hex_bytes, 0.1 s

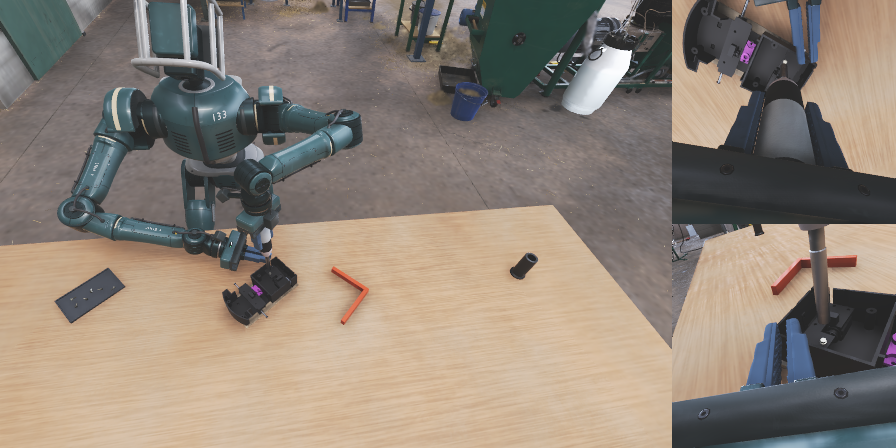R -157 796 548, 98 20 -9, -9 0 -100, 7. L -146 659 511, 0 100 0, 47 0 88, 37. Base. Camera 863, 5 75 65, 100 -6 0

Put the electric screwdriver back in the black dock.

800800800800800800EBF7FC8017FB801803A7EFD0800800800
